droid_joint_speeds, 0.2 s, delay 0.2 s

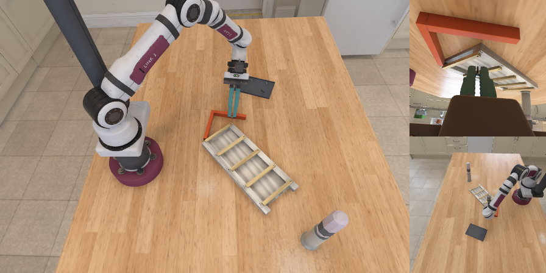R joints -44 58 80 -55 96 -55, 319 165 821, -11 -69 -72, 99 -14 -2, 6. Camera 282 -392 1489, -7 57 -82, 100 3 -6

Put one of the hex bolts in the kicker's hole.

[0.00, 0.02, 0.01, 0.01, -0.04, 0.03, 1.00]
